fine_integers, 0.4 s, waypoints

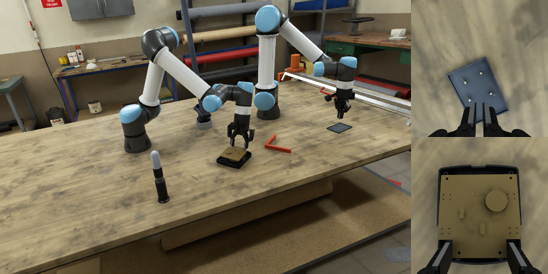R 410 40 60, 17 -24 -96, -83 -56 -1, 65. L 419 643 87, -1 0 -100, -97 26 1, 8. Camera 1444 -449 684, -85 27 -45, 34 94 -9
40951,3957,5975,26328,-13953,4020,6460,41852,64262,8656,19054,-24873,-61,800

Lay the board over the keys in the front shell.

40941,3952,5775,26339,-13988,4035,5584,41824,64216,8638,19055,-24870,-52,900
